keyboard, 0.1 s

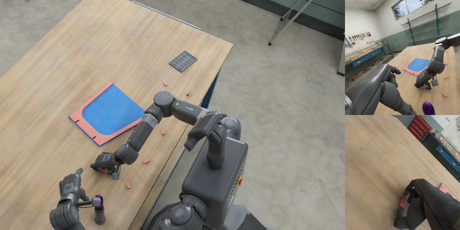R -120 1635 842, 1 100 0, -97 1 23, 23, tips 17 20 106, 17 73 108, 6 44 74, -10 40 66, -21 39 59. L -165 1339 634, 24 88 40, 31 32 -90, 72, tips 15 12 123, 15 -105 124, 6 -43 75, -9 -40 66, -21 -39 60. Base. Camera 1631, 10 80 59, 99 -12 0

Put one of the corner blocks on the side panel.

R> x5 thumb 0 2 -1 index 0 -1 -1
